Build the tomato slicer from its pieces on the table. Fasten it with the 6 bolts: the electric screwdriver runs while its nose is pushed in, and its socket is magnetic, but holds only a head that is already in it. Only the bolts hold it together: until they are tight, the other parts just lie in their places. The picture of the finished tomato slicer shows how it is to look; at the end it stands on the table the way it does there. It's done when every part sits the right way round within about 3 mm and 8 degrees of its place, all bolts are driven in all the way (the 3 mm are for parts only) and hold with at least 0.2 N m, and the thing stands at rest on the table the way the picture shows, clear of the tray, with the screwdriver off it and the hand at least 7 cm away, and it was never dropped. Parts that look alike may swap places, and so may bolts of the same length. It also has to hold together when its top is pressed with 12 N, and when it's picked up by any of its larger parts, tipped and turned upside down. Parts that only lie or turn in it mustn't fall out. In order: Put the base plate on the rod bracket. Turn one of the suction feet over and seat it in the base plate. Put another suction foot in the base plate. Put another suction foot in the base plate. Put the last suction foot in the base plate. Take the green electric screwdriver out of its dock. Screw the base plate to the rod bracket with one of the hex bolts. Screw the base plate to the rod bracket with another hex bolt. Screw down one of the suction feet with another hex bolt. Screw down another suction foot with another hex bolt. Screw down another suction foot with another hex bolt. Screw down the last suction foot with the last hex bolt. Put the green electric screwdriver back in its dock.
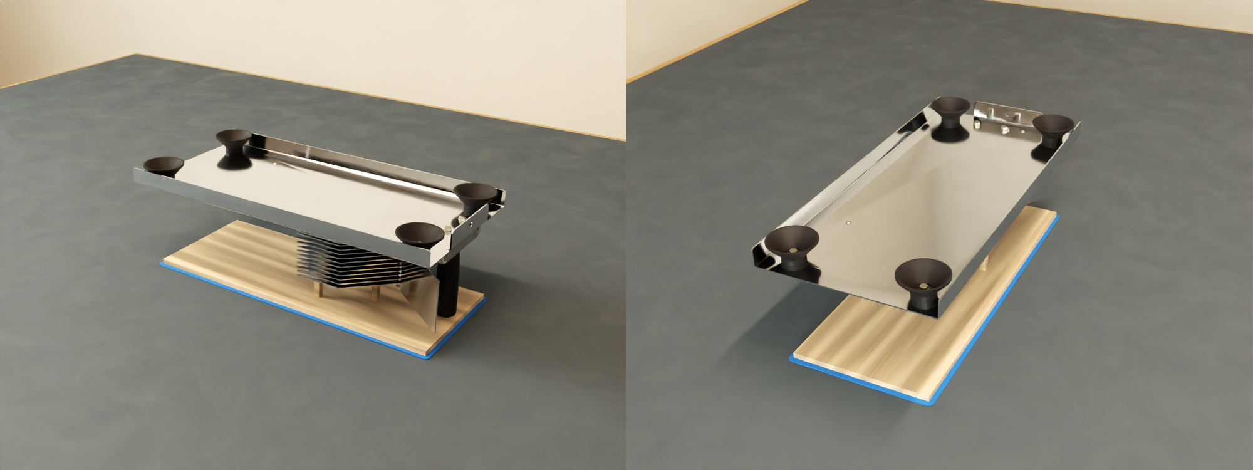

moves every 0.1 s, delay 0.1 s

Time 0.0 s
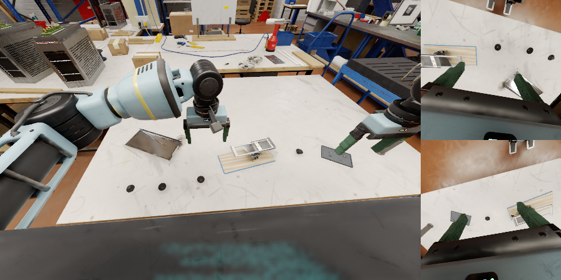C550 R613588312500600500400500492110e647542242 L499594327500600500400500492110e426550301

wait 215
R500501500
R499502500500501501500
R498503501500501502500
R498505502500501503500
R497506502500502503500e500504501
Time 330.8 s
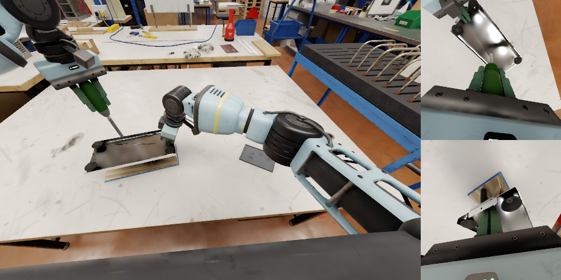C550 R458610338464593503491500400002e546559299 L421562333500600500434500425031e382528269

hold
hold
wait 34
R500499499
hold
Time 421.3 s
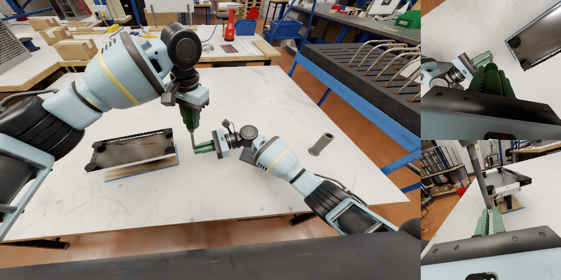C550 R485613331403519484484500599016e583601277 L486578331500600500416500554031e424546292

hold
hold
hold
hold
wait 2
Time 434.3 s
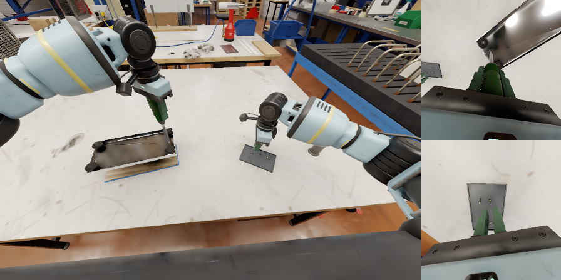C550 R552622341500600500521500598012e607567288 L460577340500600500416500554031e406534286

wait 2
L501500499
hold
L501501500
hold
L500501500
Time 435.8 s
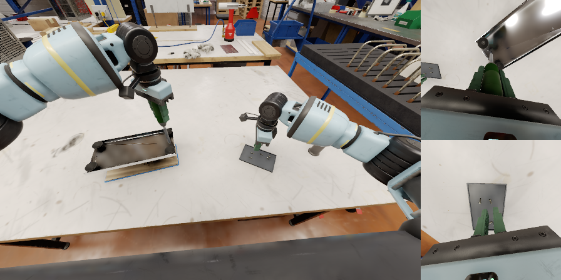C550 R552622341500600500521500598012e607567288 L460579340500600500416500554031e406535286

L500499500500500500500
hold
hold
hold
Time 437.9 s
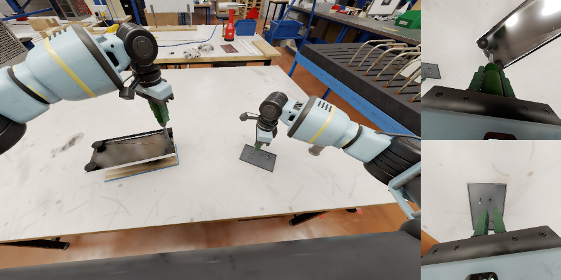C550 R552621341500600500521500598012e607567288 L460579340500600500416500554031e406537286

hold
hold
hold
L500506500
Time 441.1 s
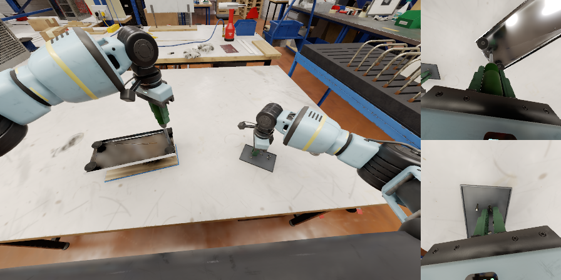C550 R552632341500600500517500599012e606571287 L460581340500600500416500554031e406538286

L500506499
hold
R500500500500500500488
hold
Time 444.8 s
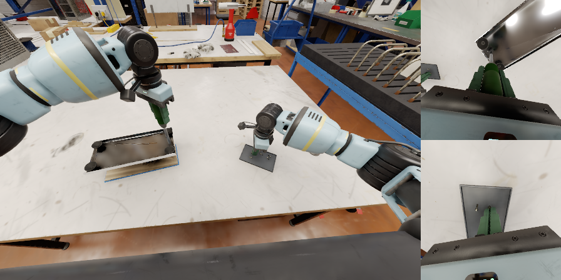C550 R552632341500600500517500599002e606572287 L460581340500600500416499554031e406538286

R499492500 L500503500
R496488499500500502500e503493500 L500497499
R490485498501500506500 L500490499
R480486497502501512500 L500481499
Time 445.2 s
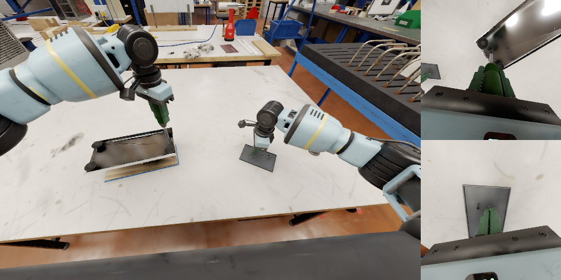C550 R551629341499600501517500599002e607570287 L460580340500600500416500554031e406537286

R470489495504501517500 L502470498
R462491494505501521500 L508467497
R457491493505501524500 L515469496e512480502
R454491492506502526500e506514488 L525474493e516475502
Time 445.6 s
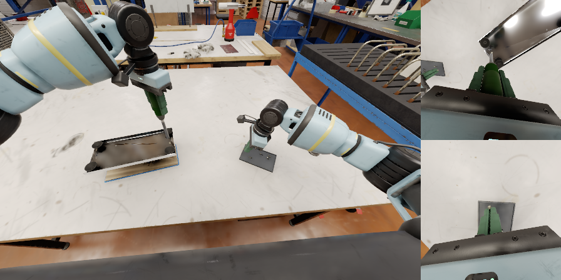C550 R537624339471595507519499598002e610574283 L463568339500600500416500554031e409530287

R455491492506502526500 L532481490
R456490493506501526500 L535492488e519490504
R456493492505501526500 L534507487
R456492492506502526500 L529513490
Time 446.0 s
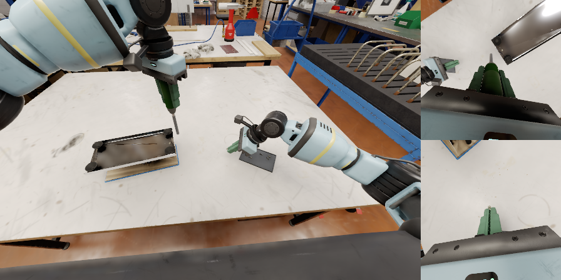C550 R519621336441579515521498598002e610580279 L474562335500600500416500554031e416525289

R457493491506502526500 L522517493
R457491491506502526500 L514515495
R458490493506502525500 L508510497
R462491494505501523500e480526489
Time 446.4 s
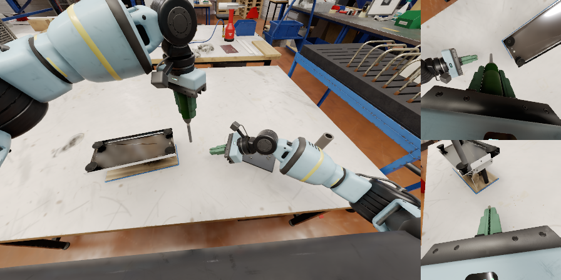C550 R500617332416549522525499597002e606593272 L485569331500600500416500554031e421528290

R470492496505501519500 L501501500
R480494497503501513500
R488496498502501508500
R494498499
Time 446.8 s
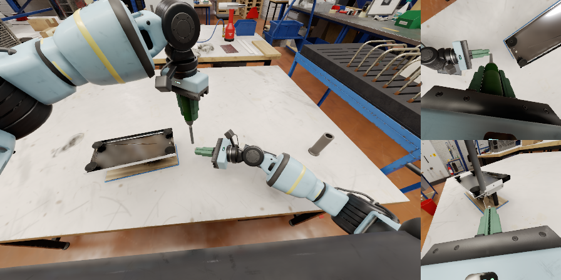C550 R486613330406522526527500596002e598602268 L486570331500600500416500554031e422529291

hold
hold
hold
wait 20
L499501499
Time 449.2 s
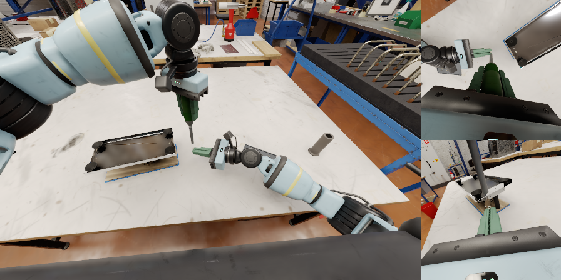C550 R485613330405519527527500596002e597604267 L486570331500600500416500554031e422529291

L498503499
L498507500
L499510500
L500512500e497503500
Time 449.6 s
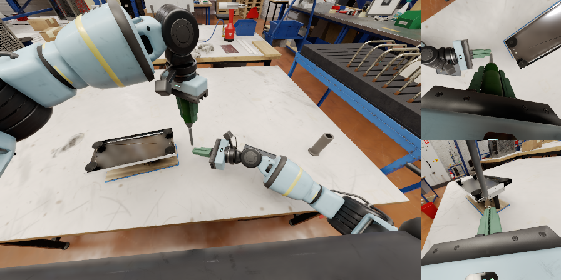C550 R485613330405519527527500596002e597604267 L485572331500600499416500554031e421530291

Re500500500 L500511500
L500507499e498504500
R500497500e499496499 L501503500
L500506499
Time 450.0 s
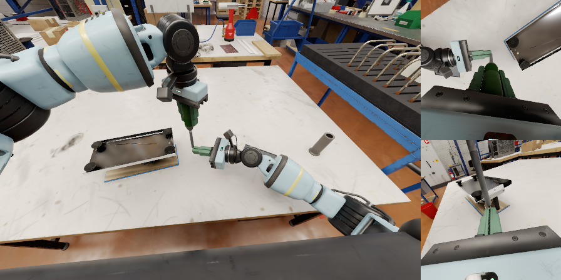C550 R485612330405519526527500596002e597603267 L485576330500600499416500554031e420529290

hold
R500503499 L500503499
hold
hold
hold
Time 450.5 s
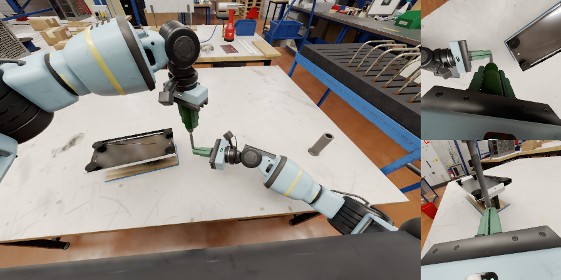C550 R485613330405519527527500596002e597604267 L485577331500600500416500554031e420531291

hold
L501500499500497500500
L501501499500494500500
L500501500500487500500
L499500500500479499500
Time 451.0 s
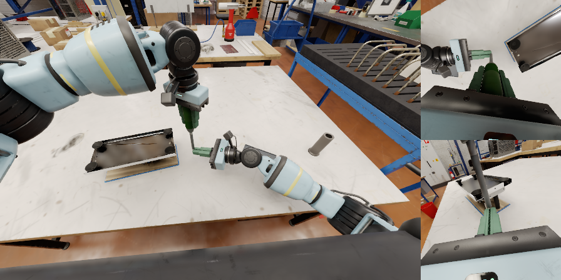C550 R485613330405519526527500596002e597604267 L485578331500600500412500548031e420531291

L499501500500479500500
L500501501500482500500
L500501501500484500500
L500501501500484500500
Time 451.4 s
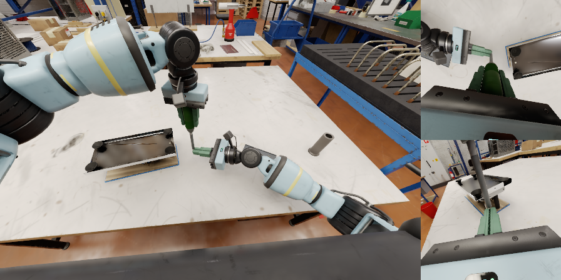C550 R485613330406519527527500596002e597604267 L485578331500600500401500516031e420532291

L499500501500484500500
L498500500500484500500
L498501500501484500500
L498501500501485500500
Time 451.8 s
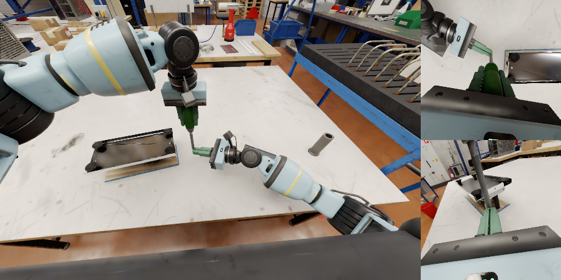C550 R485613330405519527527500596002e597604267 L485578331500600500400500495031e420532291

L499500500500484500500
L499500500500484500500
L499501499500485500500
L499500499500484501500
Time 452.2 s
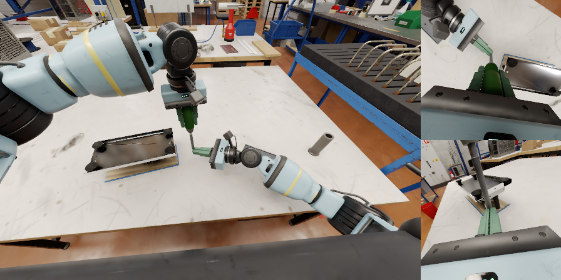C550 R485613330406519527527500596001e597604267 L484578331501600500404501471031e419532290

L499500499500480501500
L500500500500477500500
L500501500500490500500
L500501500500509500500
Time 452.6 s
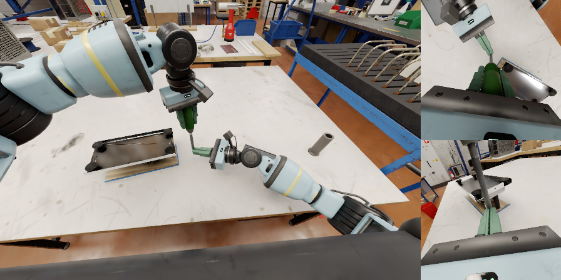C550 R485613330406519527527500596001e597604267 L484578331501600500417500445031e419532290

L501500500500522500500
L501500500500529500500
L501501500500532500500
L501501500500532500500
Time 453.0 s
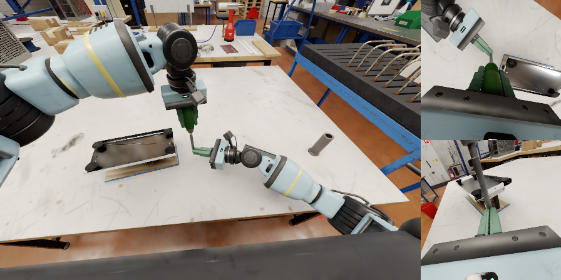C550 R485613330406519527527500596001e597604267 L484578331501600500403501477031e419533291

L502501500500532501500
L502501500500532501500
L501500499500531500500
L500500499500527500500
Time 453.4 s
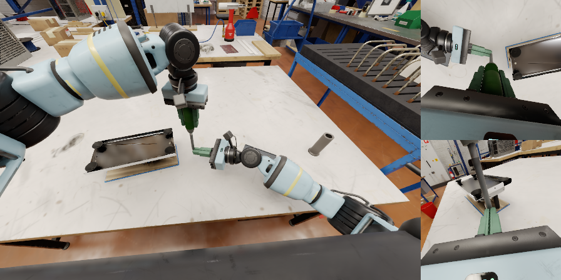C550 R485613330406519527527500596002e597604267 L485578331500600500405500531031e420535291

L500500500500512500500
L500501500500497500500
L500501500500493500500
hold
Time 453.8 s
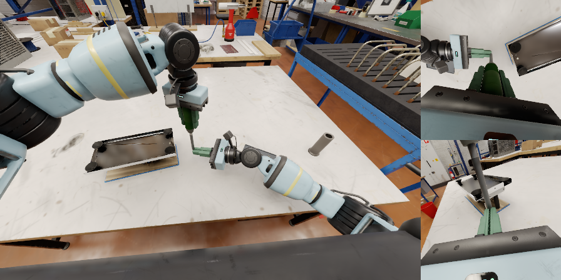C550 R485613330406519526527500596002e597604267 L485578331500600500408500538031e420535291

hold
hold
Le515557503
hold
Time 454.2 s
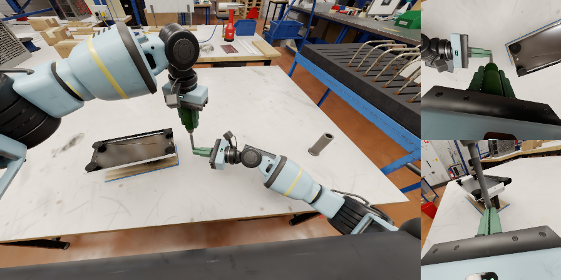C550 R485613330406519527527500596002e597604267 L485578331500600500407500537031e420535291

hold
hold
hold
hold
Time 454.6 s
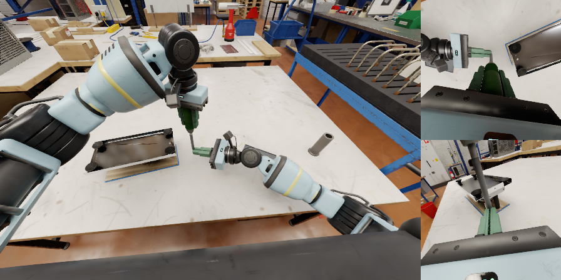C550 R485613330406519526527500596002e597604267 L485579331500600500407500536031e424550292

hold
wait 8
R500499500500500501515
R500499500500500501510
hold
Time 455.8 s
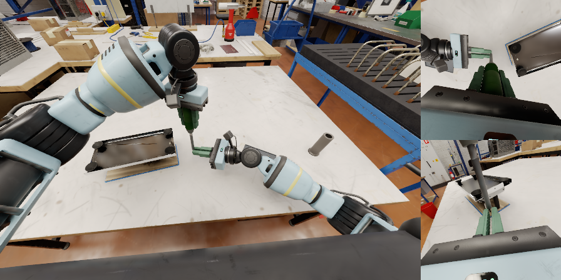C550 R485613330405519527527500596017e597604267 L485579331500600500407500536031e424550292

hold
hold
hold
hold
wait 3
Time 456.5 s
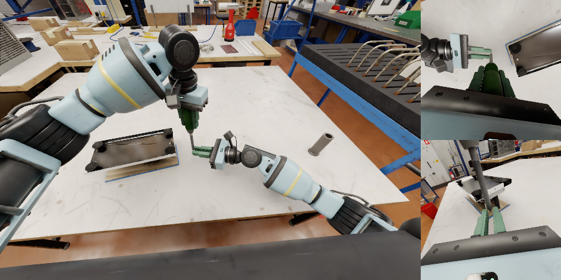C550 R485613330405519527527500596012e597604267 L485579331500600500407500536031e424550292

hold
hold
hold
hold
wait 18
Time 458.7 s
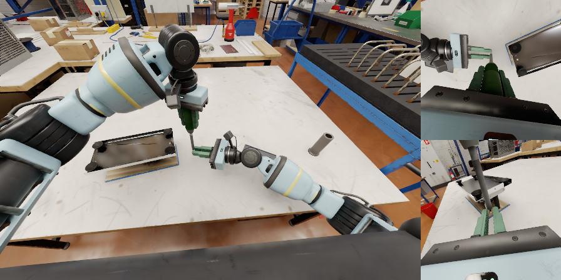C550 R485613330405519527527500596012e597604267 L485579331500600500407500536031e424550292

hold
hold
hold
hold
hold
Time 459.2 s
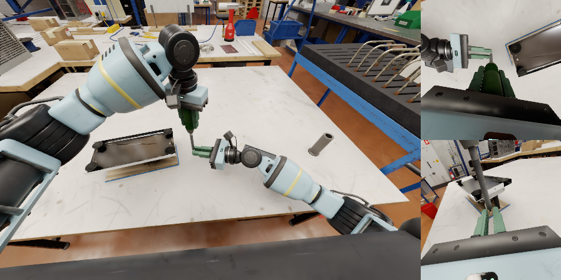C550 R485613330405519527527500596012e597604267 L485579331500600500407500536031e424550292

hold
R502499499 L500497500
R505498499 L500494500e498491501
R513499499499500497500 L496489502500503500500e495484500
R521500499498500494500 L490486505500506500500e492480499
R528501501496500490500 L482484511500512500500e487475497
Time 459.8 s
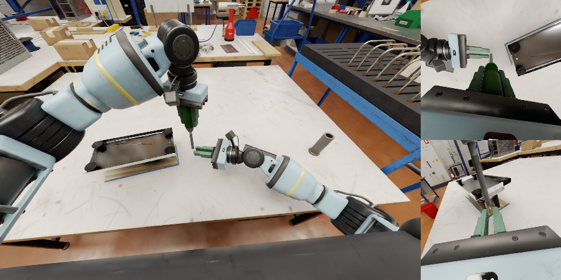C550 R488612330406521526527500596012e599602267 L484576331500600500408500538031e423546292

R535506503494500484500 L474486516500518500500e484473496
R540506507493500480500 L467485521500522500500e482471493
R543508508492501477500 L462488523500525500500e484478493
R544508508492501476500 L463493521500523500500
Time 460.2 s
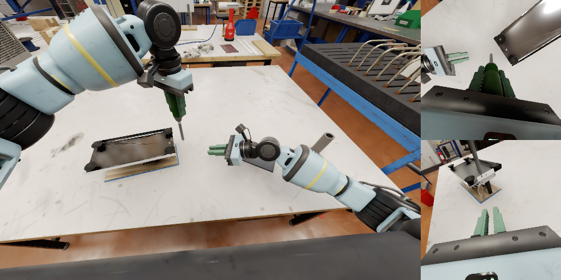C550 R503614331413543524528502596012e610592269 L474570338500600499420500560031e416534290

R545509507492501475500 L468500517500520500500
R546509506491501475500 L478505511501515500500
R546507505491501475500 L487508507501509500500
R546506505492501476500e503476512 L495508503500504501500
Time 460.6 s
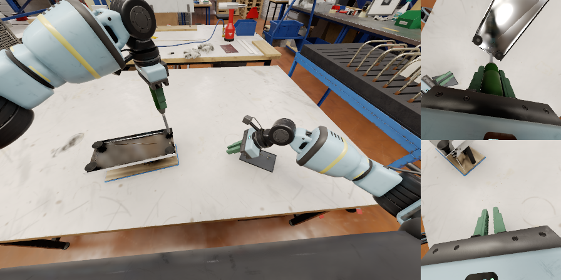C550 R523618334435574519531503595012e616580274 L460570345501600500441501581031e411533288

R547506507492501476500 L499506501
R546506506492501475500
R546507505493501475500 L500501500
R542505504493502477500
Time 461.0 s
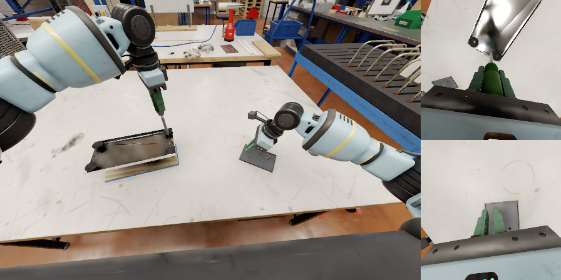C550 R546620337472596508534502594012e616570280 L459573346500600500444500583031e411535288

R536503503494502480500
R526502502496501485500
R517502501497500491500e497493505
R508501500498500496500
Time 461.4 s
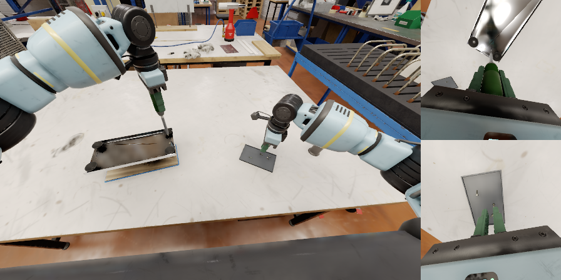C550 R560622338496600502537500593012e615568282 L459573346500600500444500583031e411535288

hold
R500500500
hold
hold
hold
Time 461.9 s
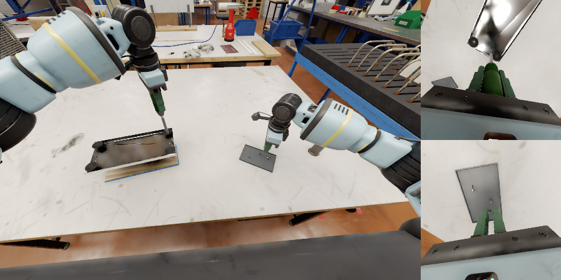C550 R562622339499600500537500593012e615566283 L459573346500600500444500583031e411535288

hold
hold
hold
hold
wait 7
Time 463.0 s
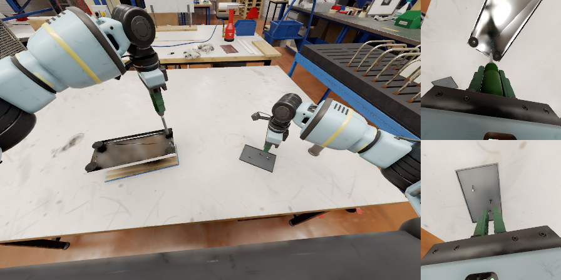C550 R562622339499600500537500593012e614566283 L459573346500600500444500583031e411535288

hold
hold
hold
hold
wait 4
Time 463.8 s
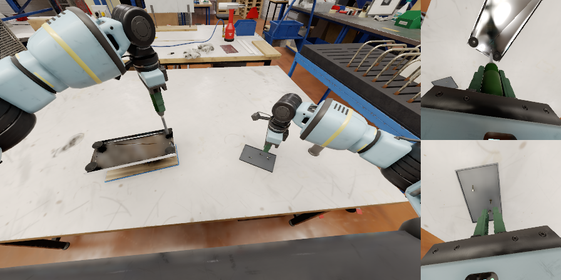C550 R562622339499600500537500593012e614566283 L459573346500600500444500583031e411535288

hold
hold
hold
hold
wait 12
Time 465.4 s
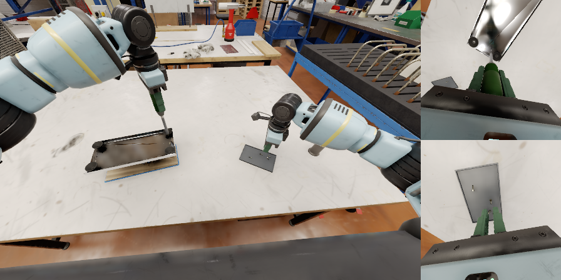C550 R562622339499600500537500593012e614566283 L459573346500600500444500583031e411535288

hold
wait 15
L499501500
L499503500
L500505501
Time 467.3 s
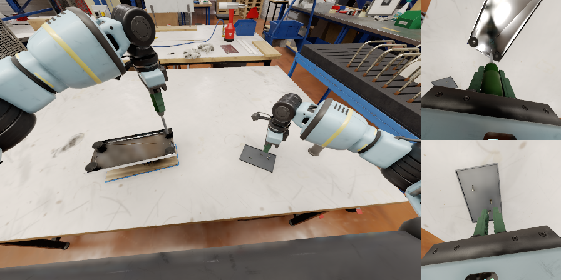C550 R562622339499600500537500593012e614566283 L459573346500600500444500583031e411535288

L500506501
L500506500
L499504500
L499502500
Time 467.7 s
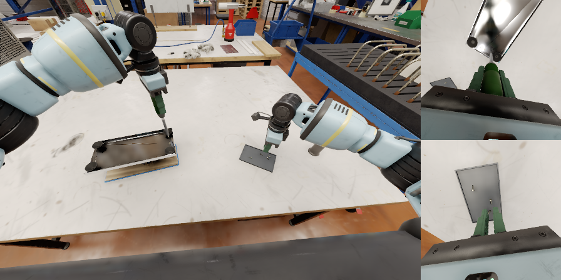C550 R562622339499600500537500593012e614567283 L458576347500600500444500583031e411536288

L500501499
hold
hold
L500499500
